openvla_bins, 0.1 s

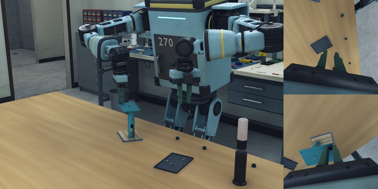R -96 22 1752, 2 96 27, -24 -26 93, 14. L 165 22 1477, 1 96 27, 97 -8 24, 23. Base. Camera 650, -1 -96 -27

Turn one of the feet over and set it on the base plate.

128 129 128 128 128 128 1 128 128 128 128 128 128 54 128 128 128
